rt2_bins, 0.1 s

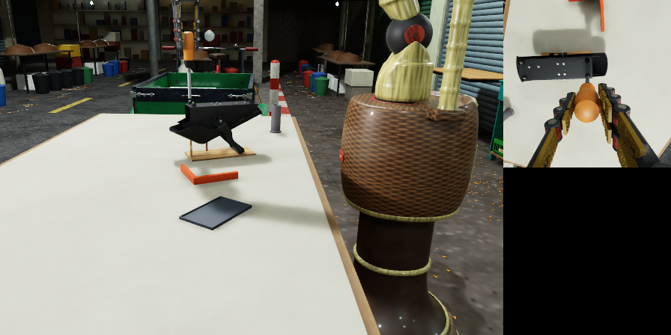R 697 -40 364, -1 0 -100, 91 41 -1, 36. Base. Camera 457 1288 400, 3 -95 -31, -100 -3 1

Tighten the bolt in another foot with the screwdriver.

0 128 129 127 128 128 128 216 128 128 128
